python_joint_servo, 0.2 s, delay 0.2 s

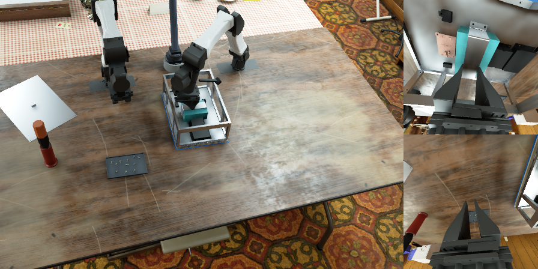R joints 0 -5 103 76 90 1, 291 -298 904, 10 0 -99, 1 100 0, 16. L joints 51 31 75 67 85 -40, 322 -9 836, 0 -16 -99, 100 -4 1, 31. Camera 1401 -410 2071, -58 25 -78, 29 95 9
right.servo_j([0.004, -0.080, 1.797, 1.324, 1.568, 0.010])
right.gripper.move(0.016)
left.servo_j([0.898, 0.534, 1.306, 1.174, 1.475, -0.706])
left.gripper.move(0.031)

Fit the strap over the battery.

left.servo_j([0.898, 0.537, 1.310, 1.169, 1.475, -0.706])
left.gripper.move(0.029)
